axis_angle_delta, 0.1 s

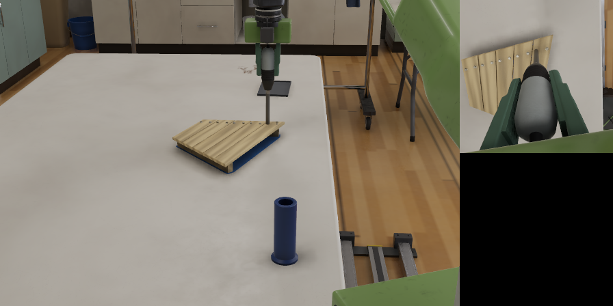R 1032 15 925, 0 0 -100, -40 -92 0, 32. Base. Camera -443 530 1381, 89 -25 -39, -28 -96 -2

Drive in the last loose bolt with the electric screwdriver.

position: 0.0 0.0 1.0; rotation: -0.39 -0.86 -0.33 0.2; gripper: 2.3
